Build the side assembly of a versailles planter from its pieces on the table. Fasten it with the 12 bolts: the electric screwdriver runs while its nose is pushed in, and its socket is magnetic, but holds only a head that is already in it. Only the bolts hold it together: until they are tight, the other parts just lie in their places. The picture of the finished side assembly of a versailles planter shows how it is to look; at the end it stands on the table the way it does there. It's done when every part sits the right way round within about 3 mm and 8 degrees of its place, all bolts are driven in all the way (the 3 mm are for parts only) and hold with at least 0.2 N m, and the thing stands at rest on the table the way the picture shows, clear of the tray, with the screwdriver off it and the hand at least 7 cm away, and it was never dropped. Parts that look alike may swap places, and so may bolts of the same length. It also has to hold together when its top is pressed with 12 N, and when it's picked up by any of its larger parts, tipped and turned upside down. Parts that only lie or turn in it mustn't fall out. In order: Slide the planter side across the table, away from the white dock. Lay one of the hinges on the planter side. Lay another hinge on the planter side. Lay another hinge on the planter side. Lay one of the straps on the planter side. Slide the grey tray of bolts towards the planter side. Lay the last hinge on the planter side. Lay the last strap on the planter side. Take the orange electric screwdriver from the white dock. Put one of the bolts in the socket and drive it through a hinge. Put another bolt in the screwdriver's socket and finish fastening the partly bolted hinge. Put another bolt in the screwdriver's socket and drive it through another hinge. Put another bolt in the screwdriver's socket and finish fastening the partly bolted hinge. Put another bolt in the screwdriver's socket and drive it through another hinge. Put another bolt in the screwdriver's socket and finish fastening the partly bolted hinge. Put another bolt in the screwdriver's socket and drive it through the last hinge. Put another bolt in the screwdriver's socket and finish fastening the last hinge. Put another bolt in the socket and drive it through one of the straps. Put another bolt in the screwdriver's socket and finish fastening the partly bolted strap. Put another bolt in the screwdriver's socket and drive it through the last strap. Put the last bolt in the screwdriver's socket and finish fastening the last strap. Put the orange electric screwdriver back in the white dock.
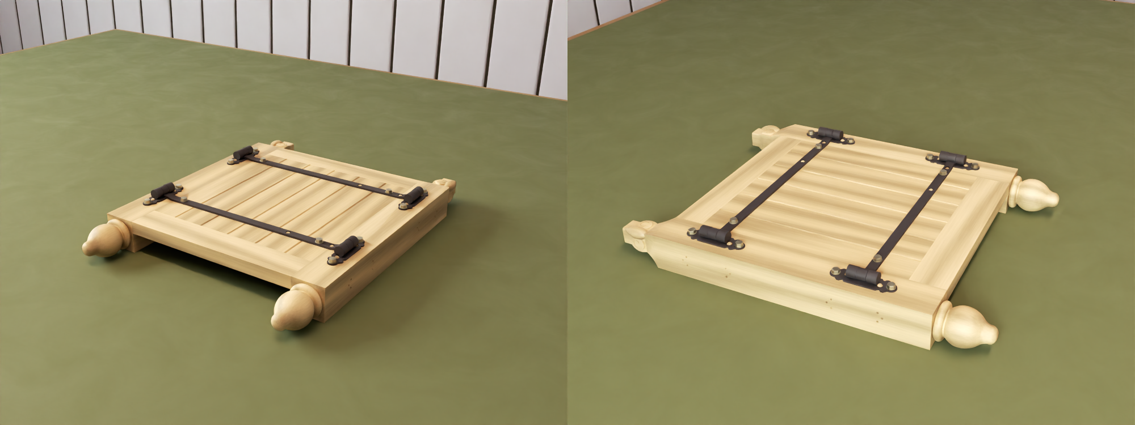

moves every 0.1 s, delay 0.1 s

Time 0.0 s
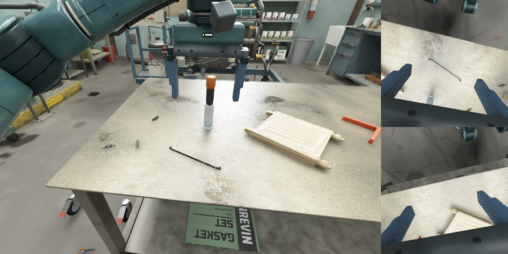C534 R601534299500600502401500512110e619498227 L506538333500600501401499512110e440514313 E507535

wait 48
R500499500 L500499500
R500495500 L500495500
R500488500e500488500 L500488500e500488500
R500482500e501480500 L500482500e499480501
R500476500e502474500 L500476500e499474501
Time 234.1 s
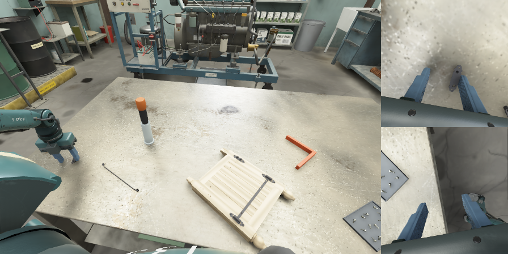C541 R611622264513599498488500401060e627550196 L373644365501600500599499516050e386547304 E525541

L492499498
L491499498
L489499498
L489499499
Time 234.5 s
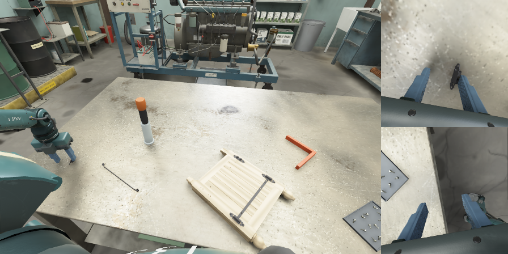C541 R611622264513599498488500401060e627550196 L370643364501600499599499516050e385547304 E525541

L490499499
L490498499
L492496499499500500496
L502496504494500500500
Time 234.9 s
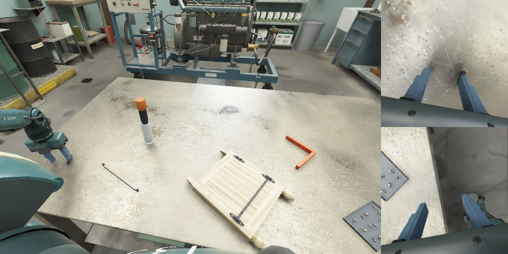C541 R611622264513599498488500401060e627550196 L366642364501600500599499516050e385547304 E525541

L515497511488500499496
L521499514486500498500
L518500512488500498496
L512500507492500499500
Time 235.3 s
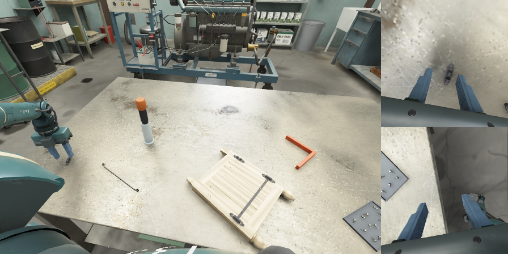C541 R611622264513599498488500401060e627550196 L370641367503599486599499516042e394552313 E525541

L506500502497500500496
L501500500
L498500500500500500500
hold
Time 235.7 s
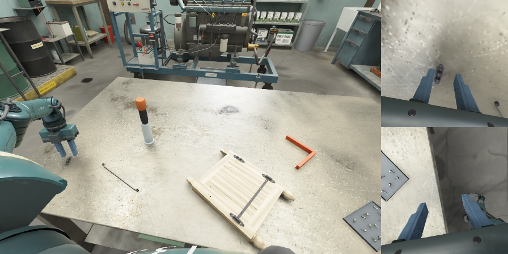C541 R611622264513599498488500401060e627550196 L373641369504598479599500516034e401557318 E525541

hold
hold
hold
L500500500
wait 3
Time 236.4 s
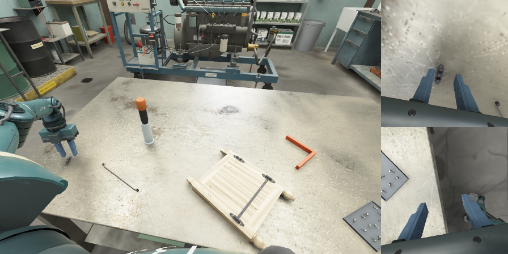C541 R611622264513599498488500401060e627550196 L373641369504598479599499516034e402558319 E525541

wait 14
L499500500501500500496
L498501497505500501500
L497503494509500502496
L497504491512500502500
L498505491513500502496
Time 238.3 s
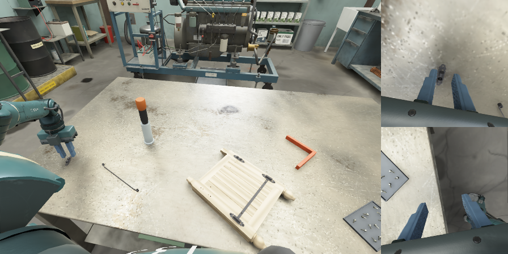C541 R611622264513599498488500401060e627550196 L372642368502599485599500516027e394552313 E525541

L499506494510500501500
L500507497505500500496
hold
hold
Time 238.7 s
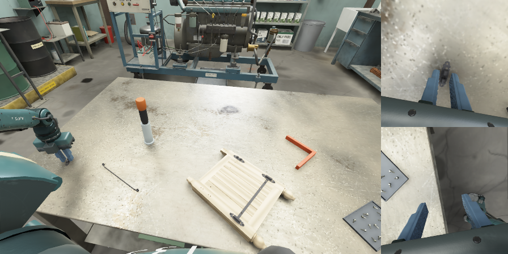C541 R611622264513599498488500401060e627550196 L371644365500600499599500516019e386547305 E525541

L501500500500500500496
hold
L500500500500500500496
hold
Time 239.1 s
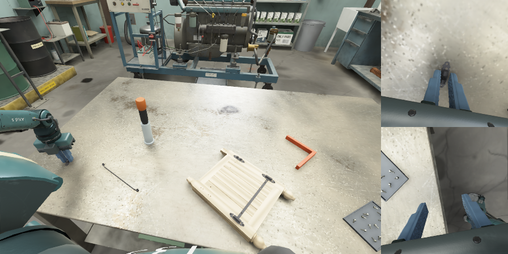C541 R611622264513599498488500401060e627550196 L372645365501600499599500516015e386547305 E525541

L500500500500500500497
hold
hold
hold
L500500500500500500497
L500500500500500500506
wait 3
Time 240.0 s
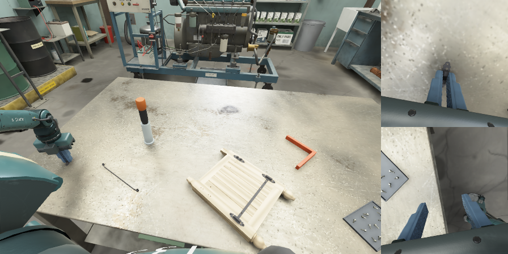C541 R611622264513599498488500401060e627550196 L371645365500600499599500516009e386547305 E525541

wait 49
L501497500
L503490499
L506480499
L509469498
L514463496500502500500
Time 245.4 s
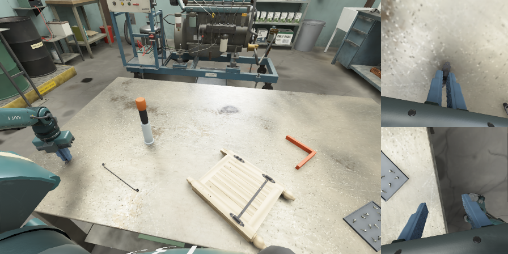C541 R611622264513599498488500401060e627550196 L373640365500600500599500516009e384545302 E525541

L523463493500508499500
L533471491499515499500
L541483489499522500500
L546494488500526500500
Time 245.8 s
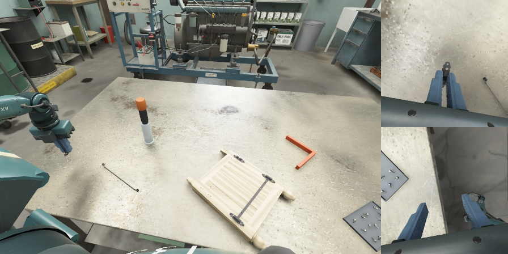C541 R611622264513599498488500401060e627550196 L382626362501600500600499505009e379541293 E525541

L548499487500528500500
L548500487499529500500
L548500487499529499500
L549500487500529499500
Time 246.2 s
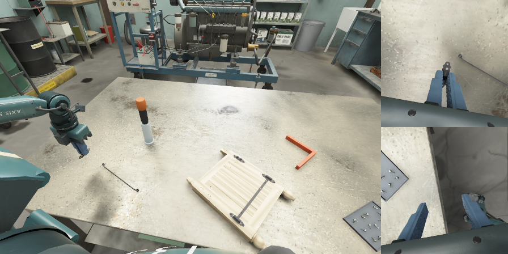C541 R611622264513599498488500401060e627550196 L400624358500600500595500470009e378540292 E525541

L548500487500529500500
L548500487500529500500
L548501487499529499500
L548501487499529499500
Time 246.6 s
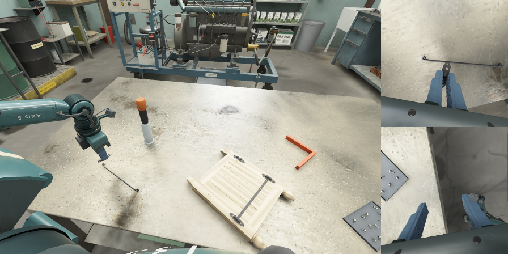C541 R611622264513599498488500401060e627550196 L423624351500600499570500429009e380541296 E525541

L548500488500529500500
L547499488500529500500e516502524
L547499487500529500500
L548500488500529499500
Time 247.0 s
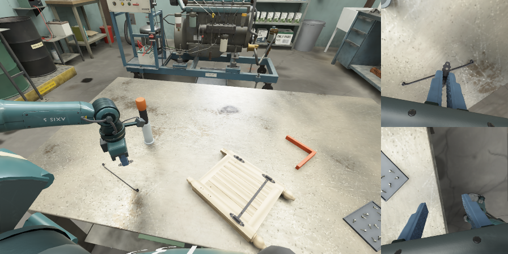C541 R611622264513599498488500401060e627550196 L443624346499600499533499406009e386544305 E525541

L548501487500529500500e526504528
L548500487500529500500
L547500488500529500500
L547500487500529499500e535503527
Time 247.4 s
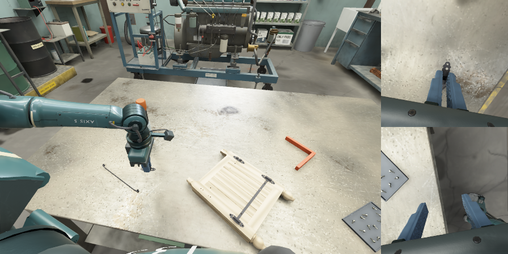C541 R611623264513599498488500401060e627551196 L464625341499600500490500400009e397546317 E525541

L548499488500528499500
L548500488500528500500
L547502488499526500500
L543507489500522500500
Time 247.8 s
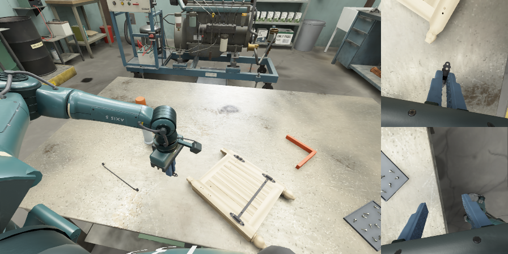C541 R611621264513599498488500401060e627550196 L484623335499600500450499414009e413546328 E525541

L535512491500516499500
L527515493500510499500
L519514495
L512511497500502500500
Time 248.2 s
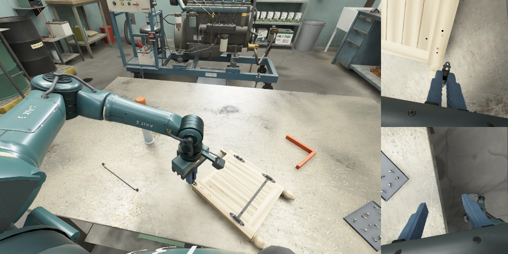C541 R611621264513599498488500401060e627550196 L500628331499600500430499429009e428550333 E525541

L505506498
hold
hold
hold
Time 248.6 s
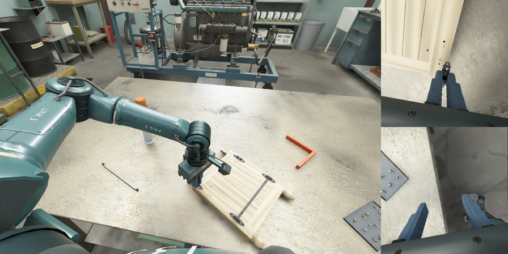C541 R611621264513599498488500401060e627550196 L503631330499600500428499430009e432552334 E525541

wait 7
L503501499
L508502497
L514505494
L518507492
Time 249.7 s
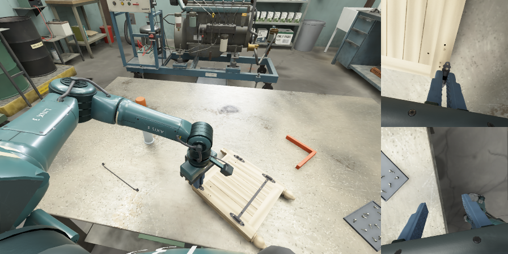C541 R611621264513599498488500401060e627550196 L505631329499600500428499430009e434552334 E525541

L516509493
L510509496
L504508498
L501505499
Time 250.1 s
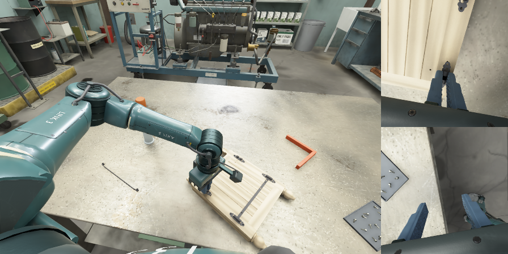C541 R611621264513599498488500401060e627550196 L511635327499600500428499430009e440555335 E525541

hold
L500501501
hold
L499500500
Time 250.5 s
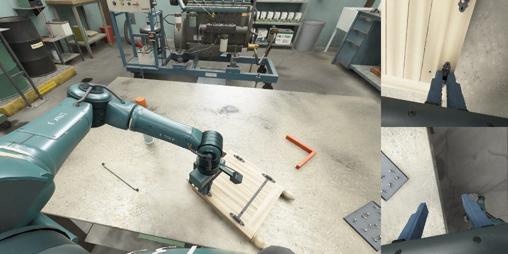C541 R611621264513599498488500401060e627550196 L511636327499600500428499430009e441556335 E525541

L500500499501499500500
L501500500
L501501501500500500500
L500501501
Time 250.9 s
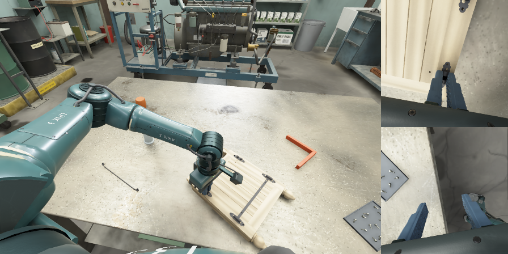C541 R611621264513599498488500401060e627550196 L511636327499600500429500430009e441556335 E525541

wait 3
L500501500
hold
hold
L500501500500500500514
L500501500500500500510
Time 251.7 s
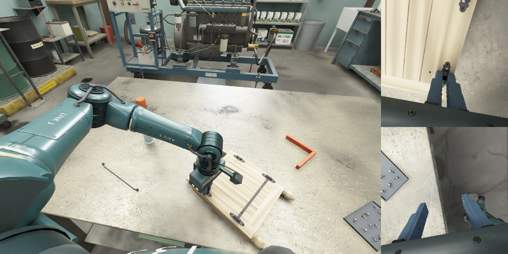C541 R611621264513599498488500401060e627550196 L511636327499600500429499430009e441556335 E525541

hold
hold
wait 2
L500499500500500500506
L500496500
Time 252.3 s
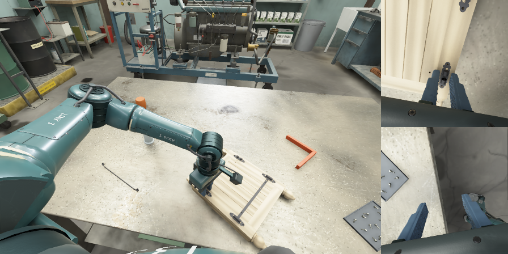C541 R611621264513599498488500401060e627550196 L511637327499600500429499430019e441556335 E525541

L500493500500500500508
L500492500
L500493500
L500495500
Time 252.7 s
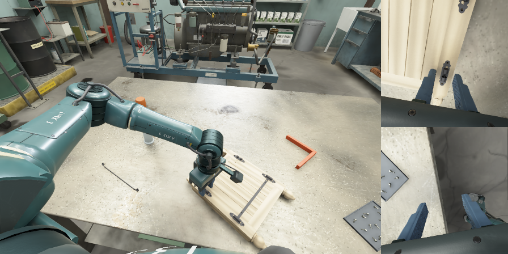C541 R611621264513599498488500401060e627550196 L511634327499600500429500430030e440555335 E525541

hold
hold
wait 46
L498497500
L496490501e495491501
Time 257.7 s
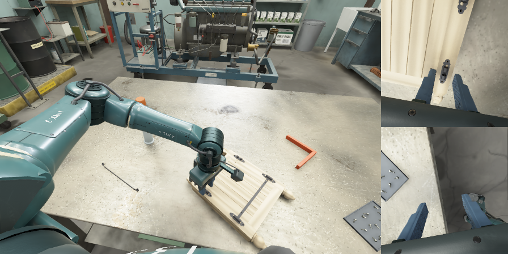C541 R611621264513599498488500401060e627550196 L511633327499600500429499430030e440554335 E525541

L492480501
L488471501
L479469503500499500503
L468473505500498500500
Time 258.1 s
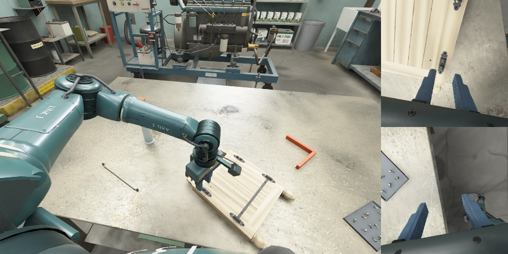C541 R611621264513599498488500401060e627550196 L508625327499600500429500430030e436549335 E525541

L460482505500497500504
L455491506500497500500
L453498506499496501505
L452500507499496501500
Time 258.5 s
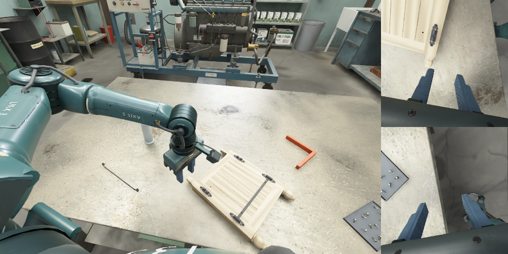C541 R611621264512599498488500401060e627550196 L492617330500600501432500427037e418545330 E525541

L452501506500496500504e457494474
L453501506500496500500
L454500506500496501504
L453500506500496501500
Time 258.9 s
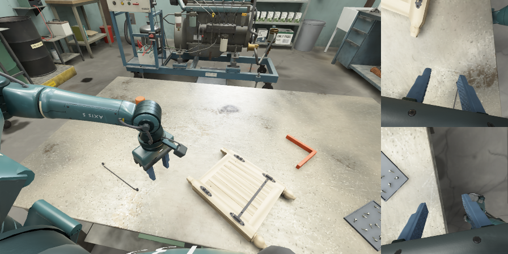C541 R611621264512599498488500401060e627550196 L472616332500600500436500423046e400542320 E525541

L452501506500496500505
L453502507500496500500
L457504506500496501500e479495471
L464508505
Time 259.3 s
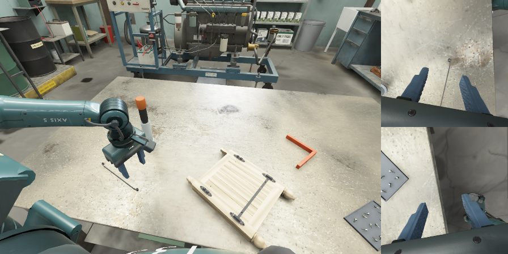C541 R611621264513599498488500401060e627550196 L451617335500600500441500419055e385542304 E525541

L472510504
L481511503
L489507501500499500500
hold
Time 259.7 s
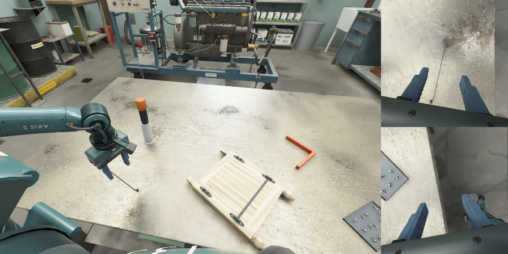C541 R611622264513599498488500401060e627550196 L439622337499600500442500418055e380542297 E525541

hold
hold
hold
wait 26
L498503501500500500503
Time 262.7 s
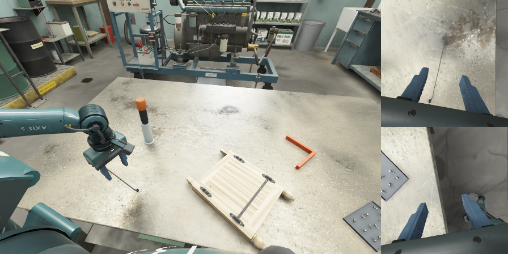C541 R611622264513599498488500401060e627550196 L438622337499600500443500418055e380541296 E525541

L495510503
L491518504500500500496
L487526506500500500496
L484531508
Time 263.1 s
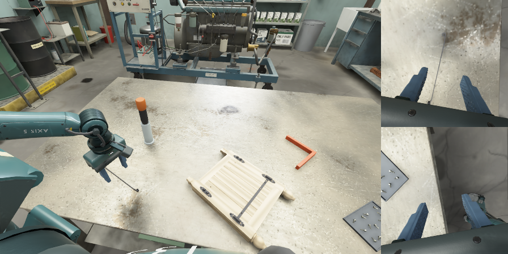C541 R611622264513599498488500401060e627550196 L435628338499600500443500418054e380542296 E525541

L484533509500500500496
L486529508
L489523506500499500496
L493516504500499500496
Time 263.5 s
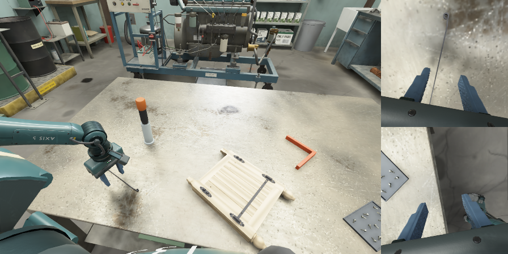C541 R611622264513599498488500401060e627550196 L429641342499600500443499418048e382543300 E525541

L497512502500500500496
L498509500500500500496
L500504499501500500496
hold
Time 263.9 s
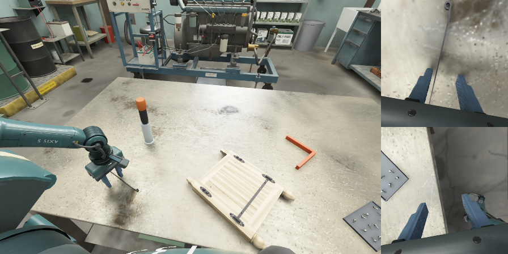C541 R611622264513599498488500401060e627550196 L427645343499600500444499417040e384545302 E525541

hold
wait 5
L500498499
L499495499
L498495498500500500500
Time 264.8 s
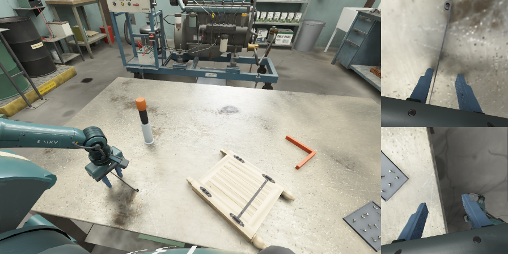C541 R611622264513599498488500401060e627550196 L427645342499600500444500417040e383545301 E525541

L497497495
L497498495
L498495496500500500504
L501489497
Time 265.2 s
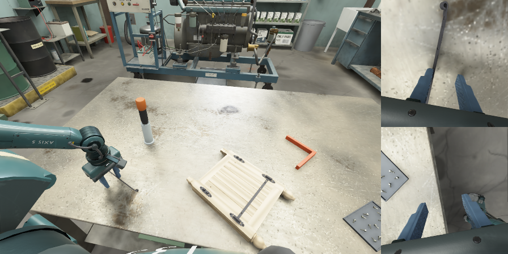C541 R611622264513599498488500401060e627550196 L426644341499600500444500417040e382544299 E525541

L506481498500500500507
L513474498
L519470497500500500506
L522468497
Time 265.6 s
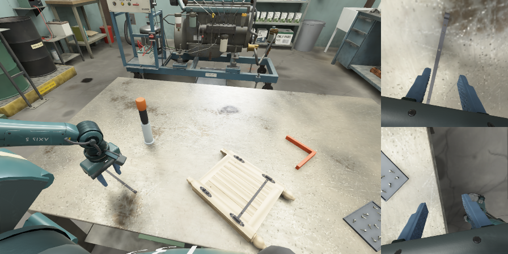C541 R611622264513599498488500401060e627550196 L429636340499600500444500417047e380542297 E525541

L521470497499500500503
L516478498
L510487499500500500500
L504494499
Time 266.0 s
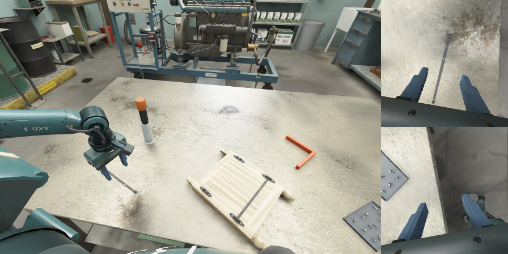C541 R611622264513599498488500401060e627550196 L437624339499600500444499417056e380542297 E525541

hold
L500500500
hold
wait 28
L500501500500500500496
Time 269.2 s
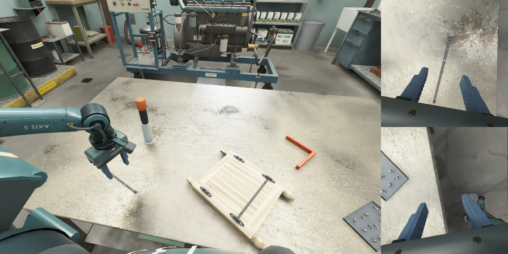C541 R611622264513599498488500401060e627550196 L438622338499600500444499417056e381542297 E525541

L500507500
L499516500500500500496
L499525500
L499531500500500500496
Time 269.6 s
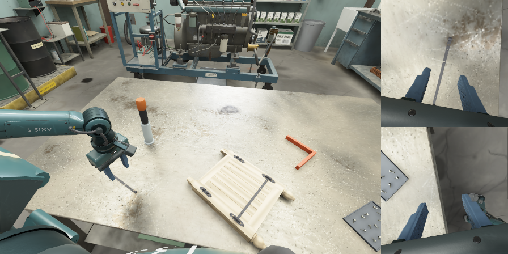C541 R611622264513599498488500401060e627550196 L438627338499600500444499417048e381542298 E525541

L499533501
L498532501500500500496
L499525501
L499517500500500500496e506502508
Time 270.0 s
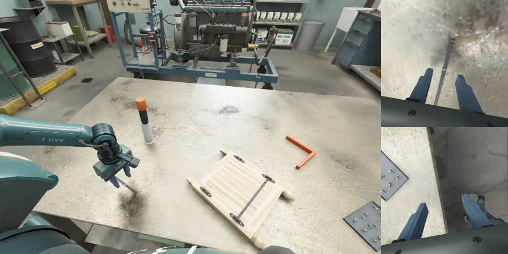C541 R611622264513599498488500401060e627550196 L437641339499600499444499417040e384545303 E525541

L500512500
L500509501501500500496
hold
L500501500500500500496
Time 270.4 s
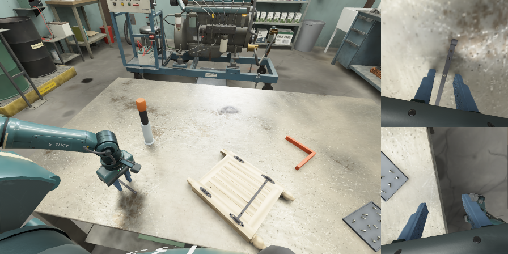C541 R611623264513599498488500401060e627551196 L437646339499600500444500417032e386547306 E525541

hold
L500501500500500500496
hold
L500501500
